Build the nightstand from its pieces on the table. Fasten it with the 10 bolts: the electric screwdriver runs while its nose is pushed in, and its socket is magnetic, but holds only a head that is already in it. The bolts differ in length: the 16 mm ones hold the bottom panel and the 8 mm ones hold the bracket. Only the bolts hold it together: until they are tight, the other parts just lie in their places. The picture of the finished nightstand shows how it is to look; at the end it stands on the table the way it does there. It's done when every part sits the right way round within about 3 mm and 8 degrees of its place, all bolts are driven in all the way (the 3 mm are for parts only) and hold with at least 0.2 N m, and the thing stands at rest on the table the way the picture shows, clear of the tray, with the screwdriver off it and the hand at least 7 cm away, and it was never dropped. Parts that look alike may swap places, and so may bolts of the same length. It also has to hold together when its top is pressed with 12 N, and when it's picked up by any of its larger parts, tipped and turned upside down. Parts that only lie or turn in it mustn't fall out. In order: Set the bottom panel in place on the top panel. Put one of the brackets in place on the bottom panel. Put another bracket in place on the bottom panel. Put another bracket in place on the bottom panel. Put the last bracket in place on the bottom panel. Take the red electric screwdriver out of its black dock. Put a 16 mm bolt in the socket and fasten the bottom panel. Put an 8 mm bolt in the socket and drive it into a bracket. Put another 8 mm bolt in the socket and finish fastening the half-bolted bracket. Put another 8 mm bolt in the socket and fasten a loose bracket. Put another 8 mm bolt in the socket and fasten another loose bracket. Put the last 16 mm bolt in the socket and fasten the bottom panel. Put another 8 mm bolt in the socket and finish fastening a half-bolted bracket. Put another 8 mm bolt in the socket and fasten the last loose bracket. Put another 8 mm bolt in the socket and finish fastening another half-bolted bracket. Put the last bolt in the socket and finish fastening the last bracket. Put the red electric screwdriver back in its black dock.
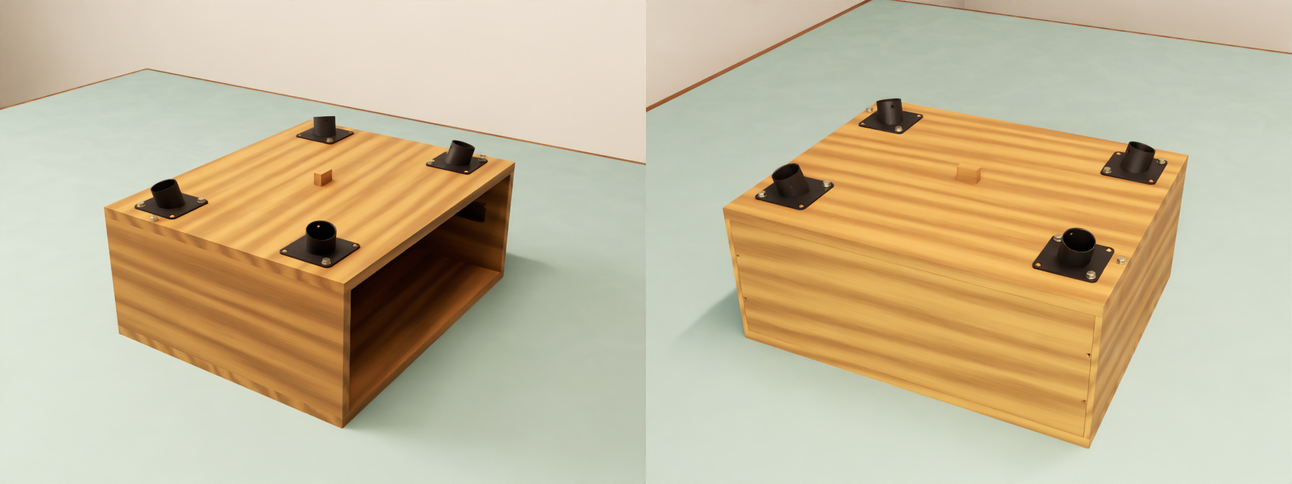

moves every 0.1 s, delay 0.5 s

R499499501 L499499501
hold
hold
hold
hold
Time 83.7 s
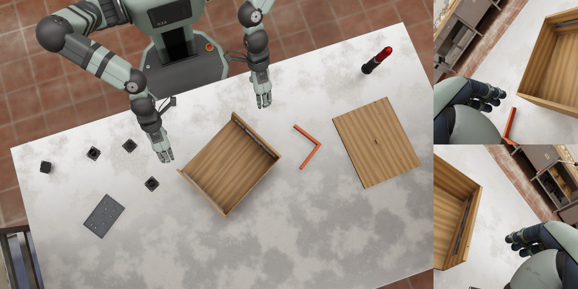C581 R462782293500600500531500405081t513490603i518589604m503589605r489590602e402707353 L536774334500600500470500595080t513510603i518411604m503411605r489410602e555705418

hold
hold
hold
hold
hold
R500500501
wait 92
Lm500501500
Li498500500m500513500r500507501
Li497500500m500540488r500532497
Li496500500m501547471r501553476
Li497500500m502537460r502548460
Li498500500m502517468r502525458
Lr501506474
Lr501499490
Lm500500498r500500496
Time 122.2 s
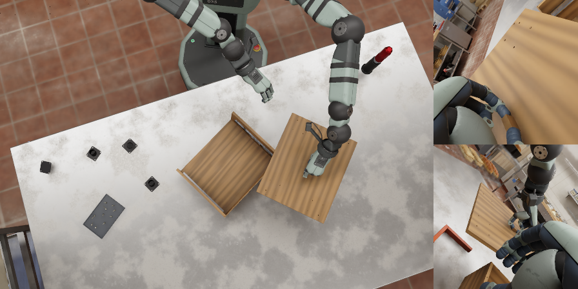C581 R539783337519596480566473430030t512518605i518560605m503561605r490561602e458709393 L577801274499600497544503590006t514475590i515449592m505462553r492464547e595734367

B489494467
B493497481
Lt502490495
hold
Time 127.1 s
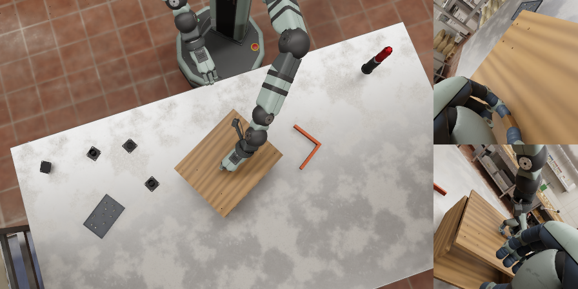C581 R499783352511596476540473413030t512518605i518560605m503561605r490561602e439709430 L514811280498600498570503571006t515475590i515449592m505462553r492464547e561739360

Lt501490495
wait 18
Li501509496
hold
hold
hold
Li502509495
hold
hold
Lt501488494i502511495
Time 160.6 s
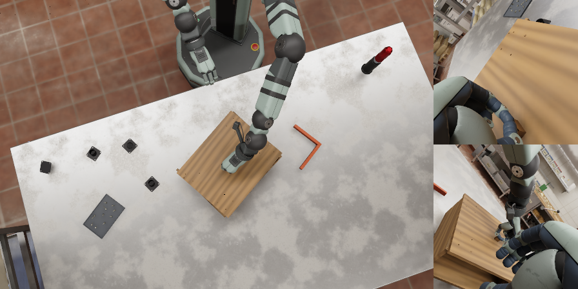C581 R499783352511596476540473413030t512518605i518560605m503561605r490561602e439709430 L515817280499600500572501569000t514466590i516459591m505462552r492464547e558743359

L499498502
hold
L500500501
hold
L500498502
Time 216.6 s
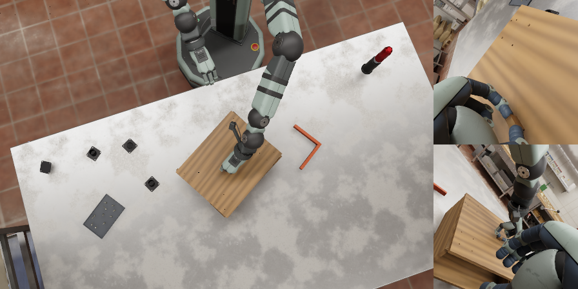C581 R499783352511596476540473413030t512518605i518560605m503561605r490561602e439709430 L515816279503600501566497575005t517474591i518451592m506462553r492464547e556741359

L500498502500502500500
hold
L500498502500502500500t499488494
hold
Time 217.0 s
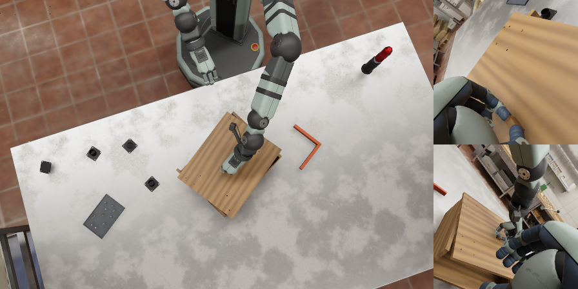C581 R499783352511596476540473413030t512518605i518560605m503561605r490561602e439709430 L515817279504600503567495574005t519474591i515451592m506462553r492464547e555742359

hold
L500497502500501500500
Li502510494
hold
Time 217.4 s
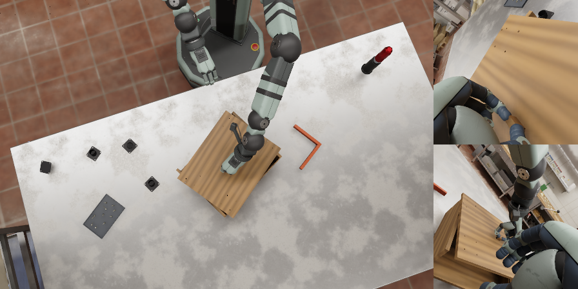C581 R499783352511596476540473413030t512518605i518560605m503561605r490561602e439709430 L515817279504600503569495572005t519474591i515451593m506462553r492464547e555742359

hold
hold
hold
Lt499489494
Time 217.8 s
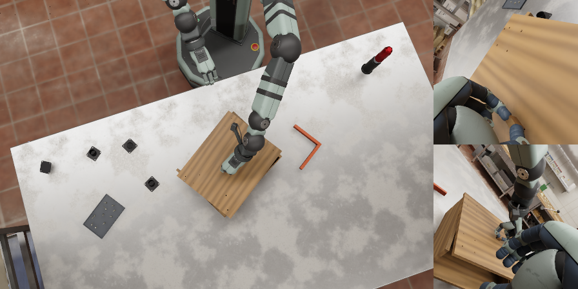C581 R499783352511596476540473413030t512518605i518560605m503561605r490561602e439709430 L515817279504600503570495571005t518474591i515450593m506462553r492464547e555743358

hold
hold
hold
hold
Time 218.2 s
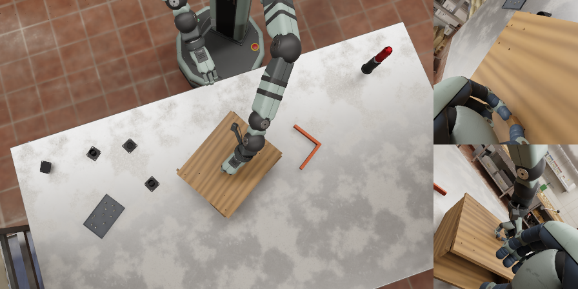C581 R499783352511596476540473413030t512518605i518560605m503561605r490561602e439709430 L515817279504600503570495571005t518474591i516450593m506462553r492464547e555743358

Lt499489493
hold
hold
hold
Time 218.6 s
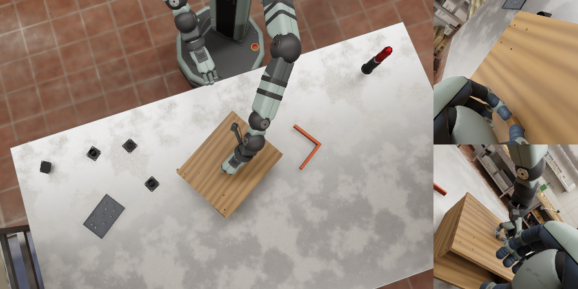C581 R499783352511596476540473413030t512518605i518560605m503561605r490561602e439709430 L515817279504600503570495571005t518474591i516450593m506462553r492464547e555743358

hold
hold
hold
hold
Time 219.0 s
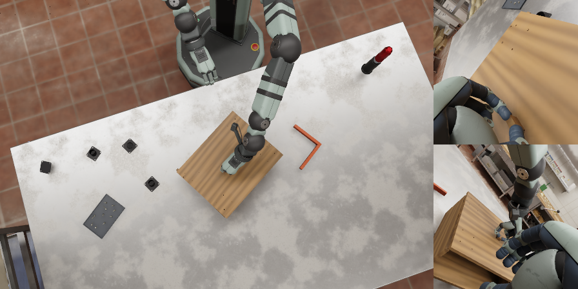C581 R499783352511596476540473413030t512518605i518560605m503561605r490561602e439709430 L515817279504600503570495571005t517474591i516450593m506462553r492464547e555743358

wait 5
Li502510493
hold
Lt498489494
hold
Lt500489494i499511493
hold
hold
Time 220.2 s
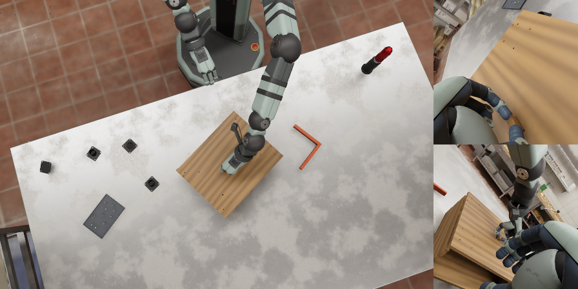C581 R499783352511596476540473413030t512518605i518560605m503561605r490561602e439709430 L515817279504600503570495571005t517474591i517450593m506462553r492464547e555743358

hold
hold
hold
hold
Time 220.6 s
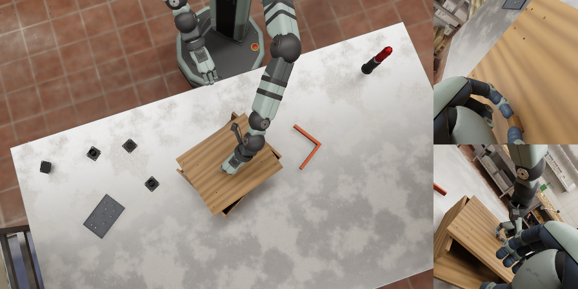C581 R499783352511596476540473413030t512518605i518560605m503561605r490561602e439709430 L515817279504600503570495571005t515474591i518450593m506462553r492464547e555743358

hold
hold
hold
hold
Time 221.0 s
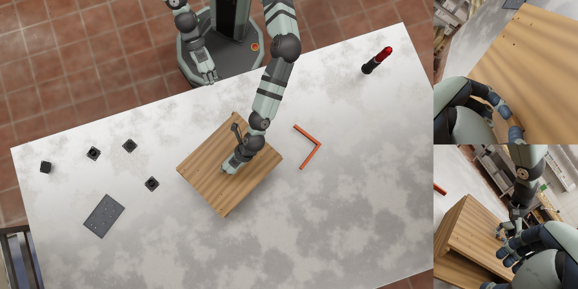C581 R499783352511596476540473413030t512518605i518560605m503561605r490561602e439709430 L515817279504600503570495571005t516474591i517450593m506462553r492464547e555743358

hold
hold
hold
hold
hold
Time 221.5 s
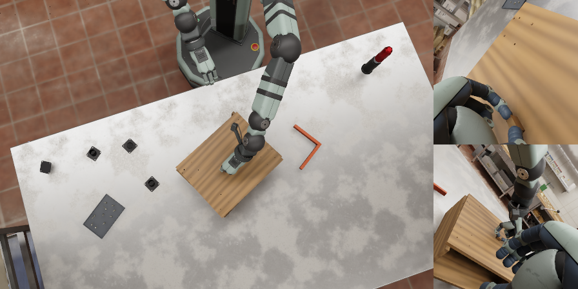C581 R499783352511596476540473413030t512518605i518560605m503561605r490561602e439709430 L515817279504600503570495571005t516474591i517450593m506462553r492464547e555743358

hold
hold
hold
hold
hold
hold
hold
hold
hold
hold
hold
hold
hold
hold
hold
hold
hold
hold
Lt501489494
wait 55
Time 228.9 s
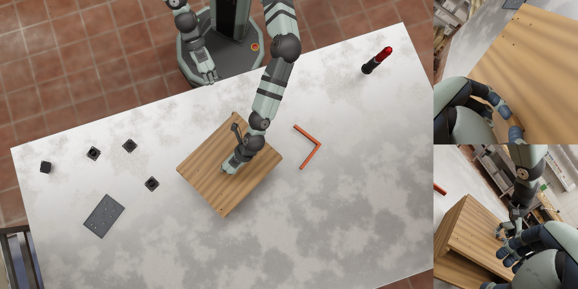C581 R499783352511596476540473413030t512518605i518560605m503561605r490561602e439709430 L515817279504600503570495571005t516474591i517450593m506462553r492464547e555743358

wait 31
L499497502500500499500
hold
hold
L500497503501500499500
L500496503
hold
hold
L500497502501499499500
hold
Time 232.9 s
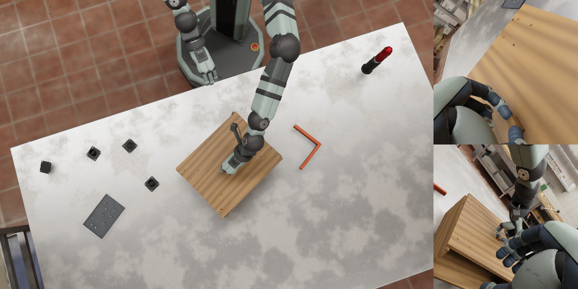C581 R499783352511596476540473413030t512518605i518560605m503561605r490561602e439709430 L515817279505600503570495571005t516474591i517450593m506462553r492464547e555743358

L499497502
L499497502500499500500
hold
L499497502500499500500
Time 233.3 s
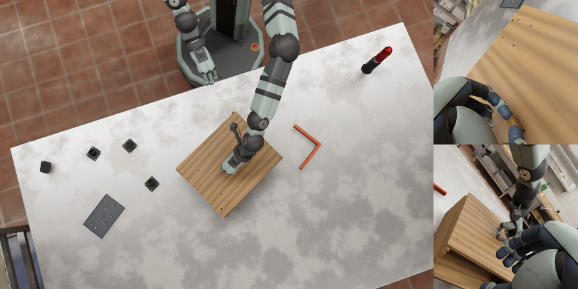C581 R499783352511596476540473413030t512518605i518560605m503561605r490561602e439709430 L515816279505600504570493571005t517474591i517450593m506462553r492464547e554743358

hold
L500497502499499500500
L500498502
L500497502500499500500
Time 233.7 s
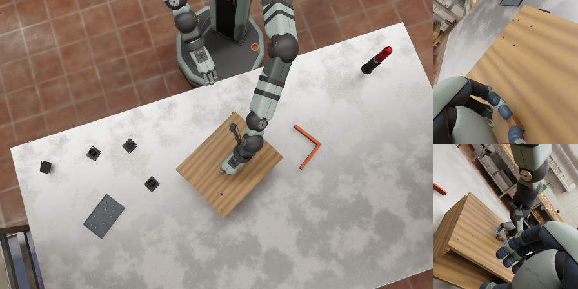C581 R499783352511596476540473413030t512518605i518560605m503561605r490561602e439709430 L515816279506600505569492572005t516474591i517450593m506462553r492464547e553743358

hold
hold
hold
hold
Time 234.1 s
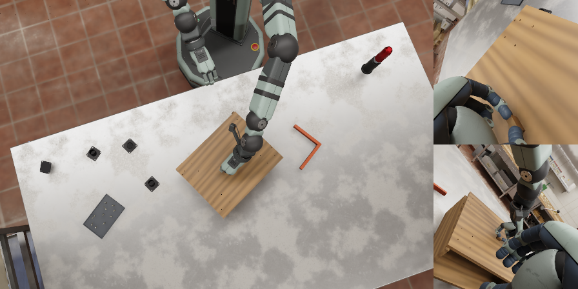C581 R499783352511596476540473413030t512518605i518560605m503561605r490561602e439709430 L515816279506600505568492573005t516474591i517450593m506462553r492464547e553742358

hold
L500498502
hold
hold
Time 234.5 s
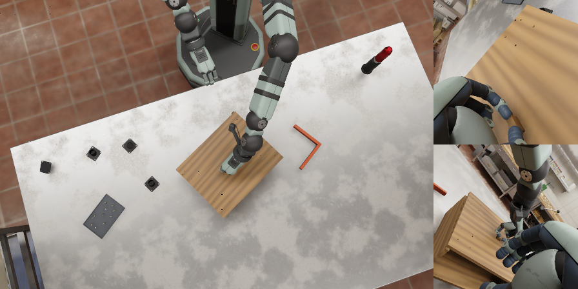C581 R499783352511596476540473413030t512518605i518560605m503561605r490561602e439709430 L515816279506600505568492573005t516474591i517450593m506462553r492464547e553742358

hold
hold
hold
hold
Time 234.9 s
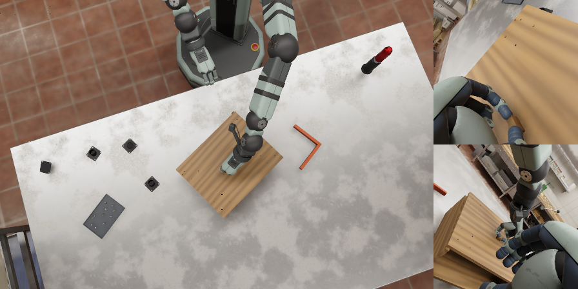C581 R499783352511596476540473413030t512518605i518560605m503561605r490561602e439709430 L515817279506600505568492573005t516474591i517450593m506462553r492464547e553742358

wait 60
Lt502489494
hold
hold
hold
hold
hold
hold
hold
hold
hold
hold
hold
hold
L499496502
hold
L500495502500499500500
L500495503
hold
hold
L499497502499499500500
hold
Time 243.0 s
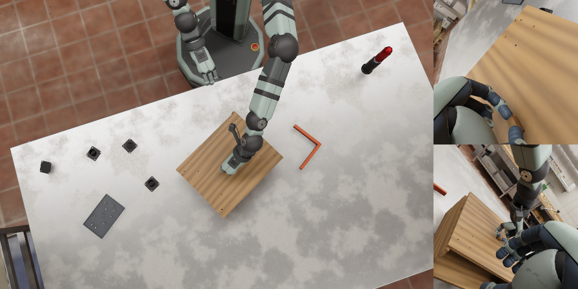C581 R499783352511596476540473413030t512518605i518560605m503561605r490561602e439709430 L515816279506600505568492573005t516474591i517450593m506462553r492464547e553742358

L499497503500499500500
hold
hold
L500497502500499500500
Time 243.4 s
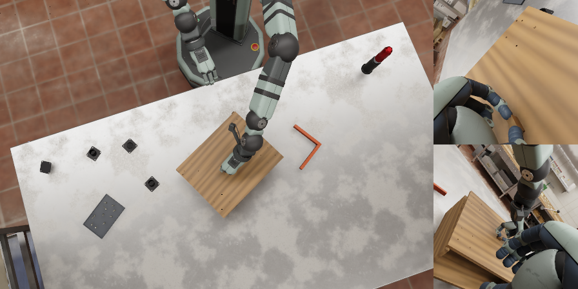C581 R499783352511596476540473413030t512518605i518560605m503561605r490561602e439709430 L515816279506600506567492574005t516474591i517450593m506462553r492464547e553742359

hold
hold
hold
hold
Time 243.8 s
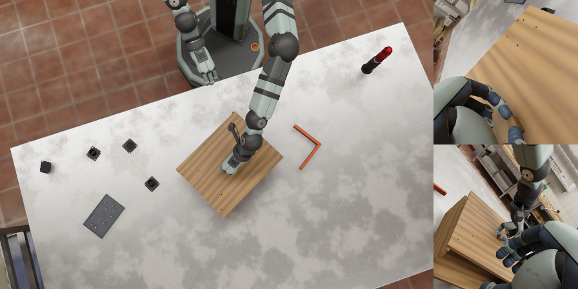C581 R499783352511596476540473413030t512518605i518560605m503561605r490561602e439709430 L515816279505600505566492574005t516474591i517450593m506462553r492464547e553742359

hold
hold
hold
hold
hold
hold
hold
hold
hold
hold
hold
hold
hold
hold
hold
hold
hold
hold
hold
hold
hold
hold
hold
hold
hold
hold
hold
hold
hold
hold
hold
hold
hold
hold
hold
hold
hold
Lt503489494
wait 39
L499498502
L500499502
L500500502
L500501502
L499502502
L499503502t502492497i500508495
L499501503t501498499i500503499
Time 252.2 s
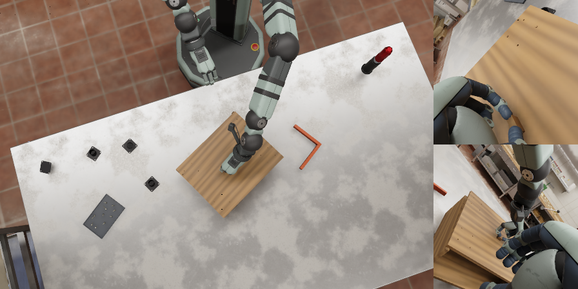C581 R499783352511596476540473413030t512518605i518560605m503561605r490561602e439709430 L515816279505600505566492575005t516474591i517450593m506462553r492464547e553742359

L500501503t500501500i500499500
L500501502
Lt500502500i500498500
hold
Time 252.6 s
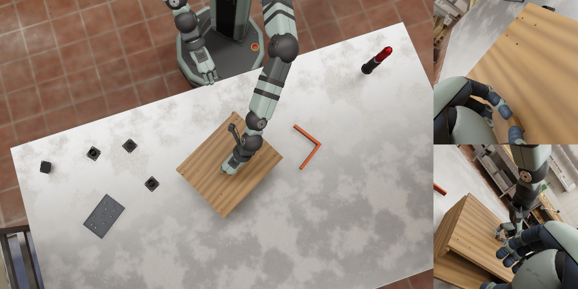C581 R499783352511596476540473413030t512518605i518560605m503561605r490561602e439709430 L515817279505600506566492575005t516474591i517450593m506462553r492464547e553743358

Lt500504500i500496500
Lt499507500i499492499m500501503r500501503
Lt498507500i498493499m500500505r500502505
Lt498502499m500500505r500502505
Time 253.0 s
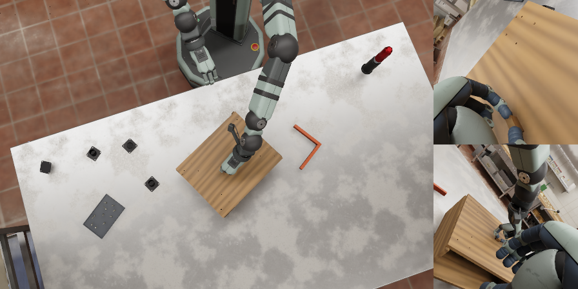C581 R499783352511596476540473413030t512518605i518560605m503561605r490561602e439709430 L515818279505600505566492575006t516475591i517450593m506462553r492464547e553743358

Lt499498499m500500505r500501505
Lm500500504
Li499500500m500501504r500500503
hold
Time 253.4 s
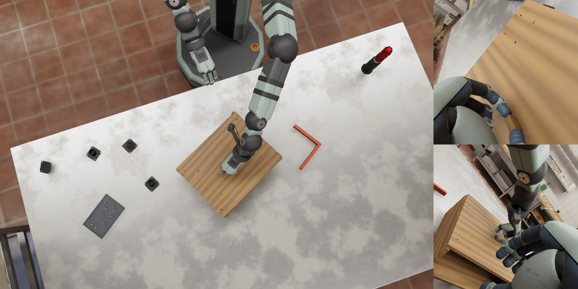C581 R499783352511596476540473413030t512518605i518560605m503561605r490561602e439710430 L515818279505600506566492575012t516479591i517446593m506463553r492464548e553743358

hold
hold
hold
hold
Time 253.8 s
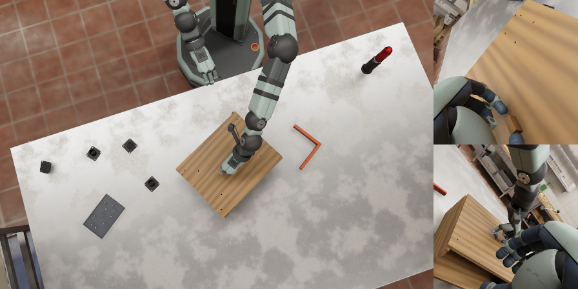C581 R499783352511596476540473413030t512518605i518560605m503561605r490561602e439709430 L515818279505600505566492575016t514481590i515441592m506463560r492466554e553743358

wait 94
L500499502499501500500
L500500503498503502500
L500501503496504504500
L500501503495505505500
L500500503495505504500
L500500503497503503500
hold
